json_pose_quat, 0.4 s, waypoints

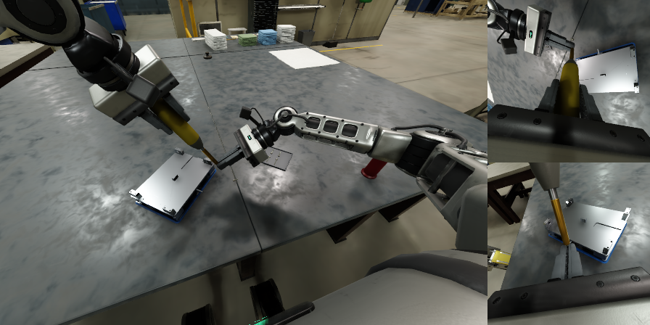R 442 -66 107, -1 88 -48, 100 1 0, 2. L 442 15 262, 29 -36 -89, -18 89 -41, 34. Base. Head -18 47. Camera 116 -25 457, 65 -21 -73, -31 -95 0
{"right": {"position": [0.442, -0.066, 0.107], "rotation": [0.363, -0.607, -0.610, -0.358], "gripper": 0.002}, "left": {"position": [0.442, 0.015, 0.262], "rotation": [0.124, -0.118, 0.965, -0.199], "gripper": 0.034}, "base": [0.000, 0.000, 0.000], "head": [-0.317, 0.818]}

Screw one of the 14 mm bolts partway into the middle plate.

{"right": {"position": [0.442, -0.061, 0.113], "rotation": [0.366, -0.604, -0.609, -0.361], "gripper": 0.004}, "left": {"position": [0.442, 0.014, 0.261], "rotation": [0.124, -0.118, 0.964, -0.202], "gripper": 0.000}, "head": [-0.316, 0.818]}
